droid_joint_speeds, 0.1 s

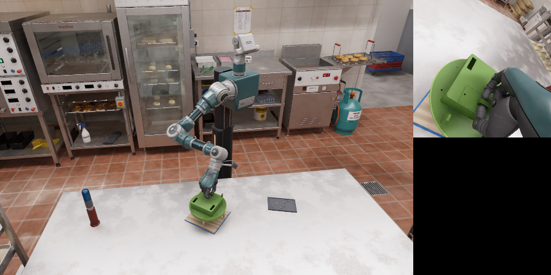R joints -16 54 9 111 17 -87 82, 393 -491 111, 1 -2 -100, 35 -94 2, 4, tips 18 34 106, 18 61 107, 6 44 66, -10 41 59, -22 41 53. Torso joints 753. Base. Camera 1248 -1134 1069, -70 51 -50, 60 80 -2

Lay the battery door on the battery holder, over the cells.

[0.02, 0.00, 0.00, 0.00, 0.01, -0.02, -0.01, 0.94, 0.000, 0.000, 0.000, 0.000, -0.012, -0.008, 0.000, -0.010, 0.019, 0.001, -0.001, 0.010, -0.001, -0.002, 0.012, 0.000, 0.000, 0.000, 0.00]
